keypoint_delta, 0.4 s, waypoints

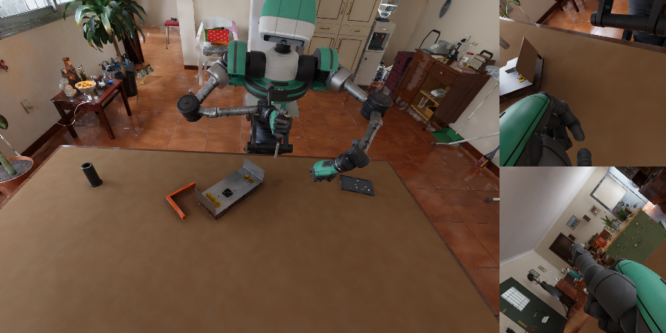R 205 424 691, 86 -9 -51, -52 -12 -85, 0, tips 66 94 80, 22 36 69, 5 32 58, -11 29 54, -27 36 68. L 351 672 674, 16 98 10, 88 -10 -46, 2, tips 18 -34 106, 19 -60 108, 6 -43 74, -10 -40 66, -22 -39 60. Base. Camera 1515, 5 68 74, 100 -7 0

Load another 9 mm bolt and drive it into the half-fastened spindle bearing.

R554481498498501495497501496t498501500i501501496m500503499r500502498l499501497 L569517527516494452524500474t500500500i500500500m500500499r500500500l500500500 B500500500
